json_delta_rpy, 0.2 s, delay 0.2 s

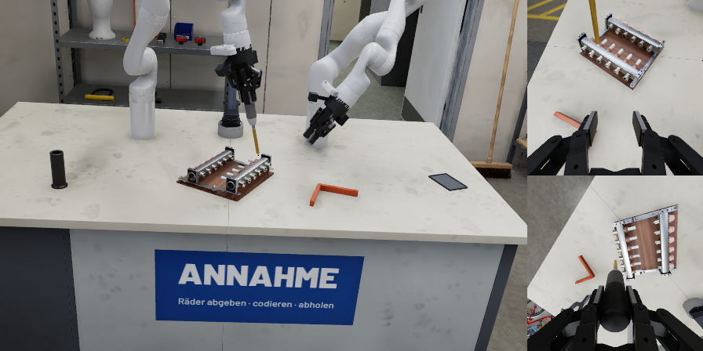R 461 40 1067, 1 23 -97, -69 -70 -18, 31. L 402 254 926, 6 -58 -81, -99 -11 0, 50. Camera 2093 -18 1566, -90 7 -42, 4 100 7

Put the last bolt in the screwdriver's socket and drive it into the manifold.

{"right": {"position": {"x": 22.1, "y": -22.4, "z": -10.4}, "rotation": {"roll": -4.5, "pitch": 0.2, "yaw": -1.0}, "grip": 0.01}, "left": {"position": {"x": -1.9, "y": 11.1, "z": 5.5}, "rotation": {"roll": 5.4, "pitch": 1.2, "yaw": 5.2}}}
